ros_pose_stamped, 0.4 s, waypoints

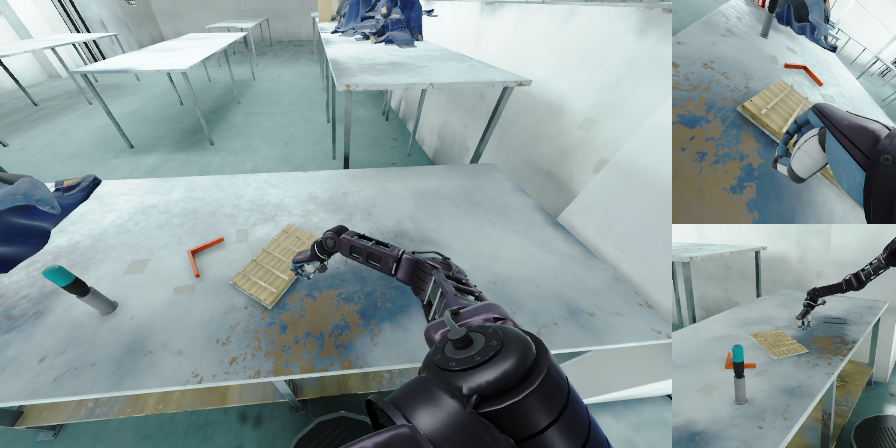R 507 -183 66, -13 18 -97, 83 56 0, 0, tips 15 33 90, 16 44 92, 6 37 58, -8 34 52, -18 34 47. Base. Head -34 44. Camera 119 -48 694, 59 -40 -70, -56 -83 0
pose: {position: {x: 0.5075, y: -0.1829, z: 0.0663}, orientation: {x: -0.466, y: -0.877, z: -0.051, w: 0.101}}
gripper: {position: 0.0000}
thumb: {thumb_x: 0.0151, thumb_y: 0.0327, thumb_z: 0.0901}
index: {index_x: 0.0159, index_y: 0.0436, index_z: 0.0916}
middle: {middle_x: 0.0057, middle_y: 0.0370, middle_z: 0.0583}
ring: {ring_x: -0.0081, ring_y: 0.0341, ring_z: 0.0520}
little: {little_x: -0.0182, little_y: 0.0340, little_z: 0.0467}
base: {forward: 0.0000, left: 0.0000, turn_left: 0.000}
head: {pan: -0.594, tilt: 0.776}

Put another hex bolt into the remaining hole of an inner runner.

pose: {position: {x: 0.5101, y: -0.1819, z: 0.0666}, orientation: {x: -0.467, y: -0.879, z: -0.041, w: 0.081}}
thumb: {thumb_x: 0.0146, thumb_y: 0.0343, thumb_z: 0.0889}
index: {index_x: 0.0161, index_y: 0.0425, index_z: 0.0910}
middle: {middle_x: 0.0057, middle_y: 0.0370, middle_z: 0.0589}
ring: {ring_x: -0.0082, ring_y: 0.0342, ring_z: 0.0526}
little: {little_x: -0.0176, little_y: 0.0335, little_z: 0.0467}
base: {forward: 0.0004, left: 0.0007, turn_left: 0.000}
